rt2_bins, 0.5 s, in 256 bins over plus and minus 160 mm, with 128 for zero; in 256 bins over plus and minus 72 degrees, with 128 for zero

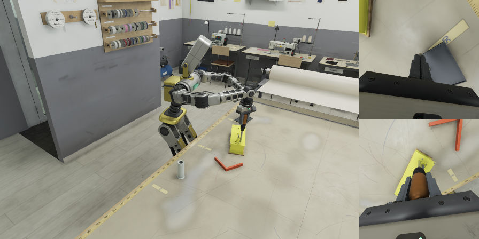R 523 -232 244, 0 1 -100, -64 -77 0, 33. L 466 189 67, 0 -22 -98, -31 93 -21, 2. Base. Camera 639 -1623 982, -33 81 -48, 93 38 1

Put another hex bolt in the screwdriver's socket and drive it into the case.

0 128 128 127 128 128 128 255 105 51 170 95 151 162 255 128 128 128
